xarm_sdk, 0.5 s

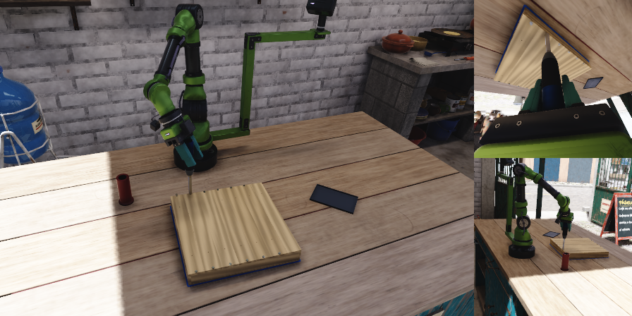R 261 -82 186, 36 36 -86, -70 71 0, 36. Camera 1088 -319 751, -76 35 -55, 39 92 5
arm.set_servo_cartesian([261.2, -81.7, 185.9, 179.8, 30.9, -135.3])
arm.set_gripper_position(323)

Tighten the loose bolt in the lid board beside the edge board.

arm.set_servo_cartesian([260.7, -80.9, 182.6, 179.9, 30.6, -135.2])
arm.set_gripper_position(0)
